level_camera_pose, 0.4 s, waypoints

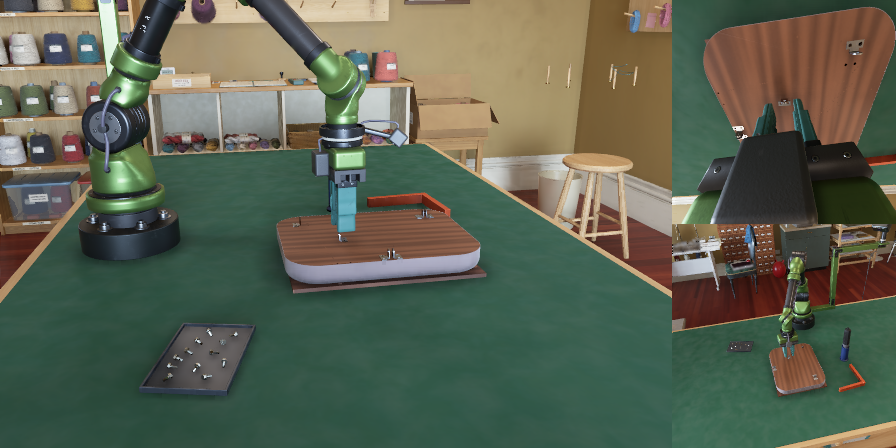R 7 302 926, 0 100 0, -24 0 97, 28. Camera 375, 0 32 95, 100 1 0
R502575482500600500476500597028

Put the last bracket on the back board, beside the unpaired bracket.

R502578482500600500486500599028
